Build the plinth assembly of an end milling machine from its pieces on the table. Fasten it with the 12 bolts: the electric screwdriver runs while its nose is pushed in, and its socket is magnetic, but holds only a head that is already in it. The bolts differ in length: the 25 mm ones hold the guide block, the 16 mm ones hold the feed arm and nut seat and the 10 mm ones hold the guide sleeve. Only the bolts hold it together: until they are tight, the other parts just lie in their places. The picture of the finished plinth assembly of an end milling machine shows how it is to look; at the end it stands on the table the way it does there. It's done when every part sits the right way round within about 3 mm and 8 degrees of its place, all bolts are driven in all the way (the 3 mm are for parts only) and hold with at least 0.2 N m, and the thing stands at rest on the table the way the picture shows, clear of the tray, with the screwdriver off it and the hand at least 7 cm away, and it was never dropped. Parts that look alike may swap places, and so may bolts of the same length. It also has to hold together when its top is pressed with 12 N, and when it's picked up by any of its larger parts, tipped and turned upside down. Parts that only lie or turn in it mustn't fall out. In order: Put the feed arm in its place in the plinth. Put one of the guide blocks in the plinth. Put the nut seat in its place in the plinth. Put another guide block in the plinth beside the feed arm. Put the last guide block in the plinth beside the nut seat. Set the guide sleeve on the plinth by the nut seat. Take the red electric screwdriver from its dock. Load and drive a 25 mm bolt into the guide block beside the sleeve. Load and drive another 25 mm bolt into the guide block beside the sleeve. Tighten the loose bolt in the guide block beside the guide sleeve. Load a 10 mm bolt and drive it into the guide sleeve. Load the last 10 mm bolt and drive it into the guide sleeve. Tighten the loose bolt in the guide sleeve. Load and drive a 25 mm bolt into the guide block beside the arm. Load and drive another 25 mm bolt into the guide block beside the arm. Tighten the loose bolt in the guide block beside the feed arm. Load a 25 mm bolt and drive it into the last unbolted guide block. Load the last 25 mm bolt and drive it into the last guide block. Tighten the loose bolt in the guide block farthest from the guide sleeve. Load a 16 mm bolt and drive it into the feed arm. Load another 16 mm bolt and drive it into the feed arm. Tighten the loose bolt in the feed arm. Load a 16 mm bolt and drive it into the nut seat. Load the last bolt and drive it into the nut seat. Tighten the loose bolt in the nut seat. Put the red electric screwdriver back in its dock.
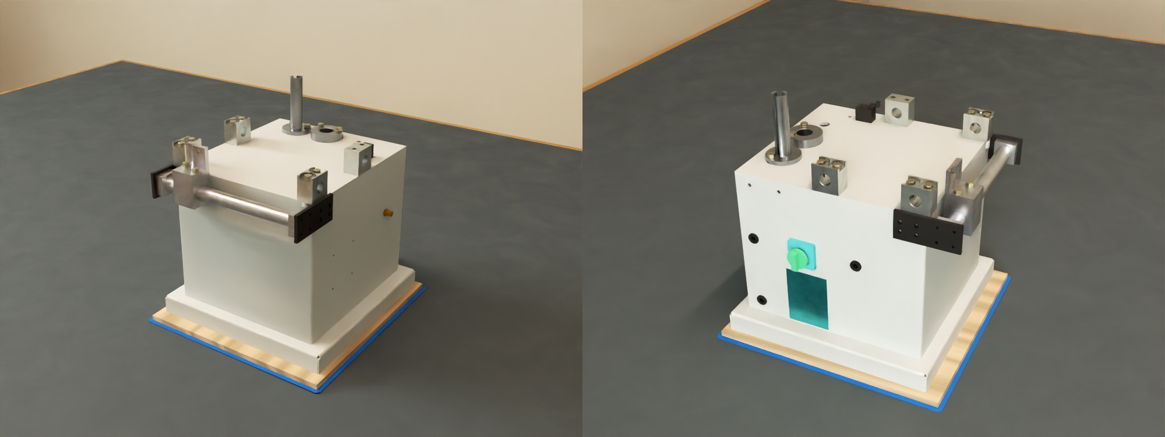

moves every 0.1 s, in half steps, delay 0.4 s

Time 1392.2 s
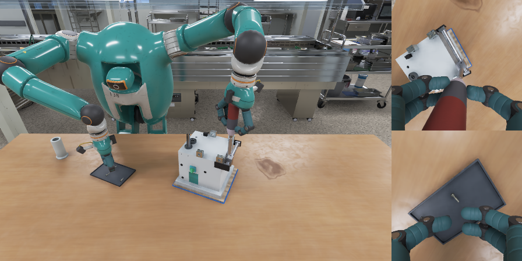C533 R418645408502600507448495585012t500485629i512514630m488514630e350557422 L527587385495599513554514417021t500519629i512483630m488479630e535521452

L501504502
L499502503
hold
L498500501
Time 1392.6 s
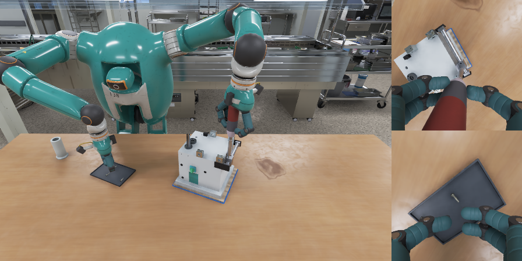C533 R418645408502600507448495585012t500485629i512514630m488514630e350557422 L527589385494599513554514417021t500519629i512483630m488479630e535522452

L499500498
L501500497
L503500498
L503500501
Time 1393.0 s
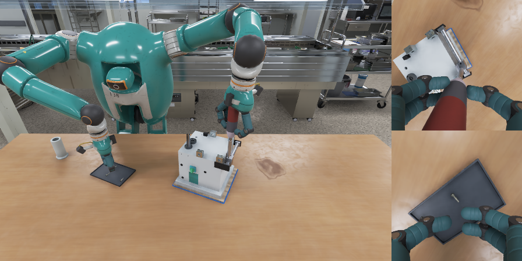C533 R418645408502600507448495585012t500485629i512514630m488514630e350557422 L527589385494599512554513417021t500519629i512483630m488479630e535522452

L502500503
L501502504e499494503
L498502501
L497502499
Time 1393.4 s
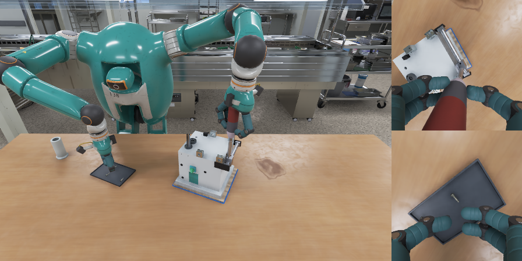C533 R418645408502600507448495585012t500485629i512514630m488514630e350557422 L527589385494599513554514417021t500519629i512483630m488479629e535522452

R499502503500502500500 L499502498
R500500500 L501502497
L502504499
L503504501
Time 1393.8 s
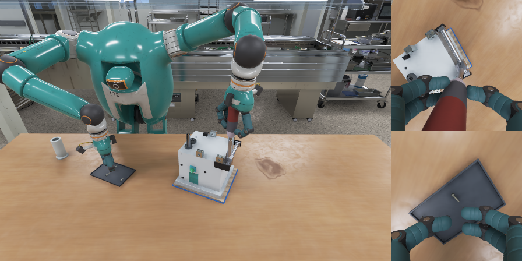C533 R418645409502600507448495585012t500485629i512514630m488514630e350557423 L527589385494599512554513417021t500519629i512483630m488479629e535521452

hold
L501502502
hold
hold
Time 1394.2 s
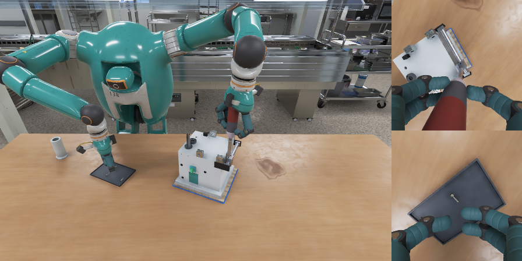C533 R417645409502600507449495586012t500485629i512514630m488514630e350557423 L527589385494599513554514417021t500519629i512483630m488479629e535521452

hold
hold
hold
hold
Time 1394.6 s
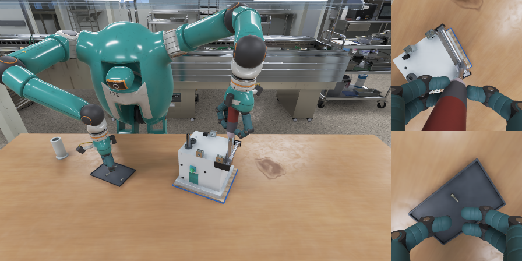C533 R417645409502600507449495586012t500485629i512514630m488514630e350557422 L527589385494599512554514417021t500519629i512483630m488479629e535521452

hold
hold
hold
hold
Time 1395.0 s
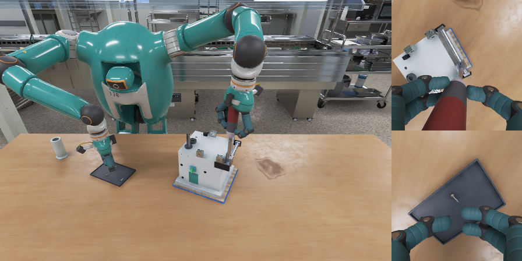C533 R417645409502600507449495586012t500485629i512514630m488514630e350557422 L527589385494599512554514417021t500519629i512483630m488479629e535521452

hold
hold
hold
hold
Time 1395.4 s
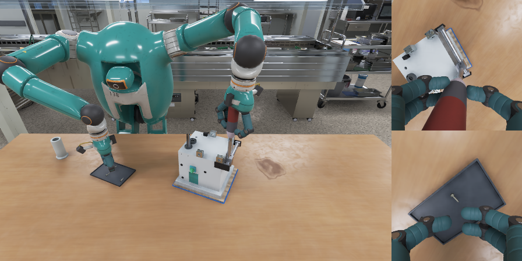C533 R417645409502600507449495586012t500485629i512514630m488514630e350557422 L527589385494599512554513417021t500519629i512483630m488479629e535521452

hold
hold
hold
hold
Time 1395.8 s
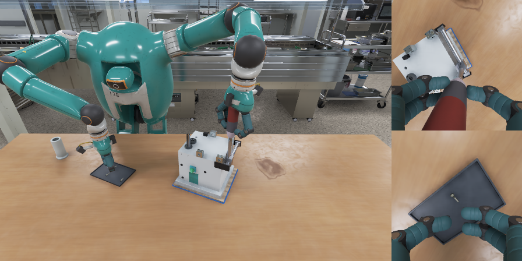C533 R417645409502600507449495586012t500485629i512514630m488514630e350557422 L527589385494599512554513417021t500519629i512483630m488479629e535521452

hold
hold
hold
hold
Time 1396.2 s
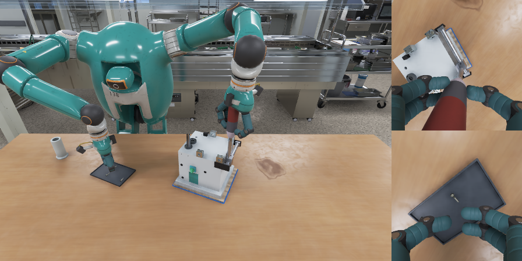C533 R417645409502600507449495586012t500485629i512514630m488514630e350557422 L527589385494599512554513417021t500519629i512483630m488479629e535521452

hold
hold
hold
hold
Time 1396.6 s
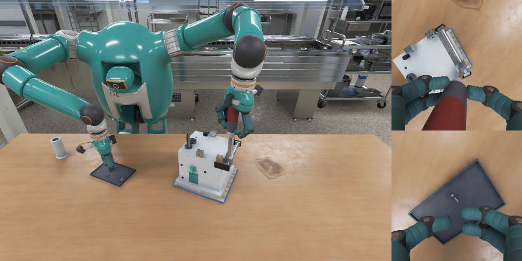C533 R417645409502600507449495586012t500485629i512514630m488514630e350557422 L527589385494599512554513417021t500519629i512483630m488479629e535521452

hold
hold
hold
hold
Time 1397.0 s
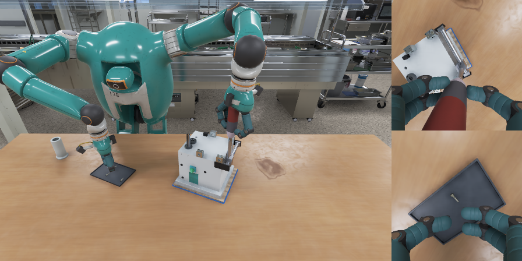C533 R417645409502600507449495586012t500485629i512514630m488514630e350557422 L527589385494599512554513417021t500519629i512483630m488479629e535521452

hold
hold
hold
hold
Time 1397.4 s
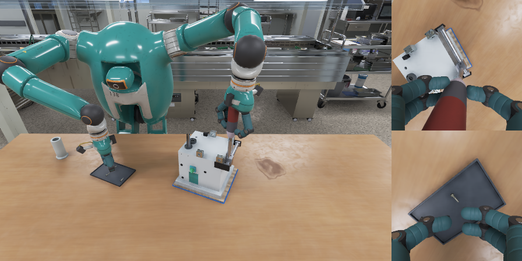C533 R417645409502600507449495586012t500485629i512514630m488514630e350557422 L527589385494599512554513417021t500519629i512483630m488479629e535521452

Lm500511494
hold
hold
hold
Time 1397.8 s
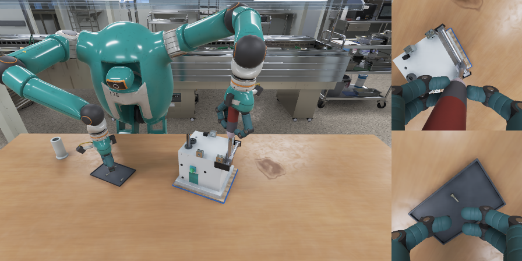C533 R417645409502600507449495586012t500485629i512514630m488514630e350557422 L527589385494599512554513417021t500519629i512483630m488479629e535521452

hold
hold
hold
hold
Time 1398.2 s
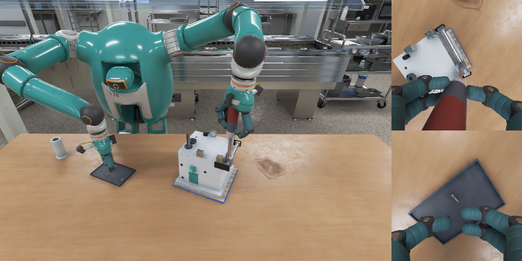C533 R417645409502600507449495586012t500485629i512514630m488514630e350557422 L527589385494599512554513417021t500519629i512483630m488479629e535521452

hold
hold
L501498502
hold
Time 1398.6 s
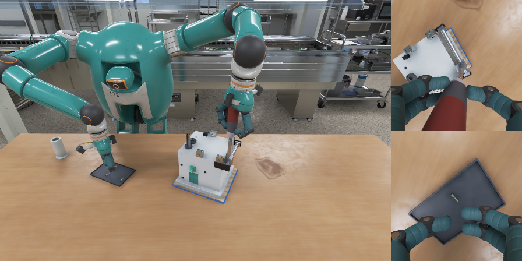C533 R417645409502600507449495586012t500485629i512514630m488514630e350557422 L527589385494599512554513417021t500519629i512483630m488479629e535521452

L500498500
hold
L501498497
L502498499
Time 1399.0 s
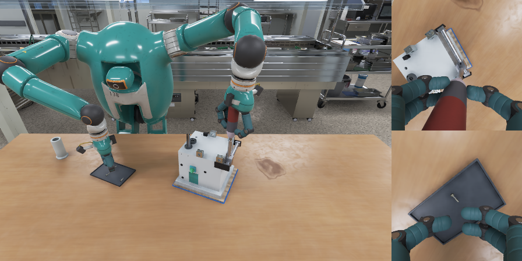C533 R418645409502600507449495586012t500485629i512514630m488514630e350557422 L527589385494599513554514417021t500519629i512483630m488479629e535521452

R500500500 L501500502
L501500504
L499500503
L498500501
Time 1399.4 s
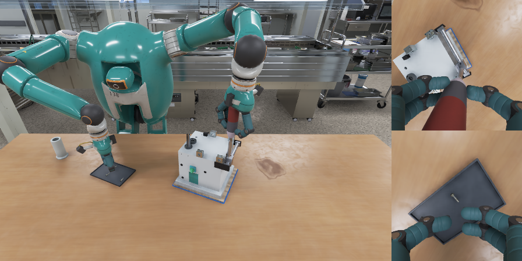C533 R418645408502600507449495586012t500485629i512514630m488514630e350557422 L527589385494599513554514417021t500519629i512483630m488479629e535521452

L496500498
L498502497
L501502497
L503500501
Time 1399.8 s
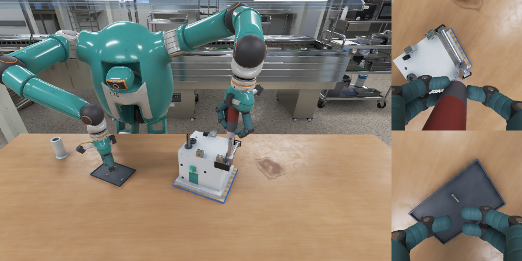C533 R418645408502600507449495586012t500485629i512514630m488514630e350557422 L527589385494599512554513417021t500519629i512483630m488479629e535521452

L504500502
L502500503
L498500501
hold
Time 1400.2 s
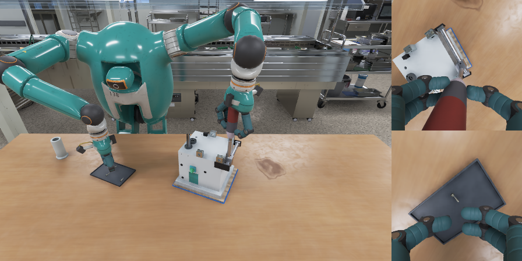C533 R418645408502600507449495586012t500485629i512514630m488514630e350557422 L527589385494599513554514417021t500519629i512483630m488479629e535522452

hold
hold
hold
hold
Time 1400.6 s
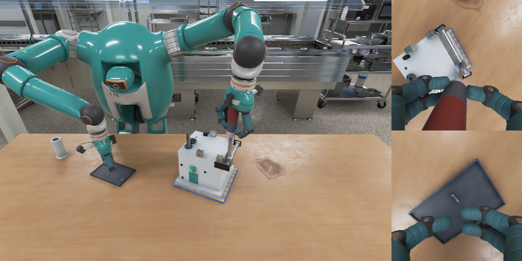C533 R418645409502600507449495586012t500485629i512514630m488514630e350557422 L527589385494599512554514417021t500519629i512483630m488479629e535521452

hold
hold
hold
hold
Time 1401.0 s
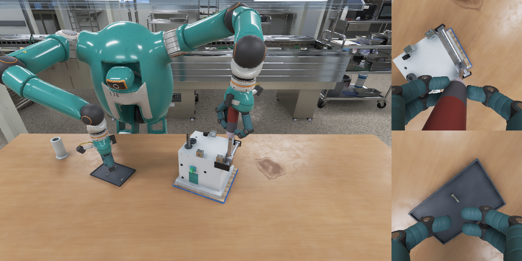C533 R418645409502600507449495586012t500485629i512514630m488514630e350557422 L527589385494599512554513417021t500519629i512483630m488479629e535521452

hold
hold
hold
hold
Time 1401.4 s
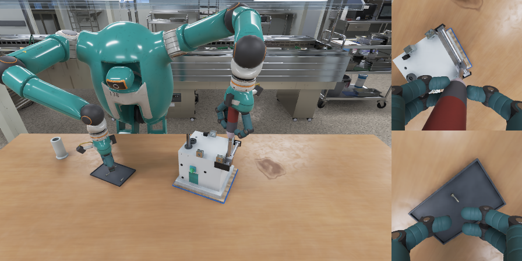C533 R418645408502600507449495586012t500485629i512514630m488514630e350557422 L527589385495599512554513417021t500519629i512483630m488479629e535521452

hold
hold
hold
hold
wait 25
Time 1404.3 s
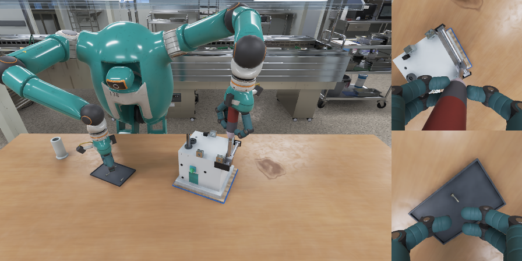C533 R418645408502600507449495586012t500485629i512514630m488514630e350557422 L527589385495599512554513417021t500519629i512483630m488479629e535521452

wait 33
Rt500501500m500499500
R497506499 L501502502
R493514497500502500500t500502500i500499500m500498500 L501504502
R492526496500506500500t500502499 L501506502
R491534494500508500500t500504498i500497499m500498499 L501508502
R493532497500506500500t500504498i500496499m500497499 L501510502
R496524498t500499501i500500501m500500501 L501510502
R499516498i500501501m500501501 L500512500
R501510497 L500512500
